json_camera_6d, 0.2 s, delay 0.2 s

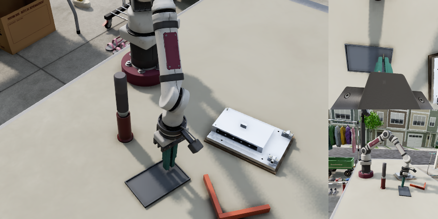R 12 146 998, -4 70 72, 80 -41 44, 6. Camera 821, 1 -72 -69
{"arm": {"position": [0.012, 0.146, 0.998], "rotation": [-0.599, -0.590, 0.541, 0.799, -0.408, 0.441], "gripper": 0.006}}

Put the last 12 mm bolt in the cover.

{"arm": {"position": [0.029, 0.097, 0.972], "rotation": [-0.733, -0.417, 0.538, 0.666, -0.603, 0.439], "gripper": 0.000}}
